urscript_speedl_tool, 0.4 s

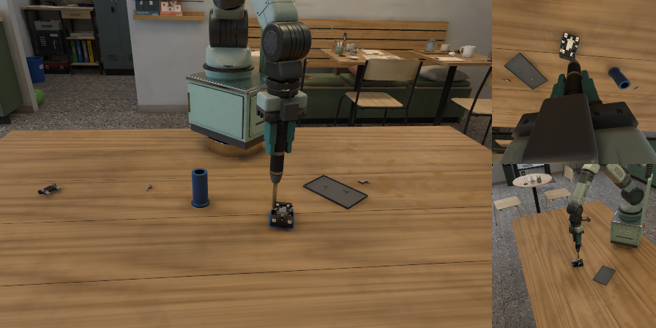R 81 323 722, 0 100 1, -93 0 -36, 30. Camera 508, 1 45 89, 100 -3 0

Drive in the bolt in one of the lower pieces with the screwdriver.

speedl(in_tool([-0.002, -0.001, 0.002, 0.00, 0.00, 0.00]), a=5)
rq_move(255)
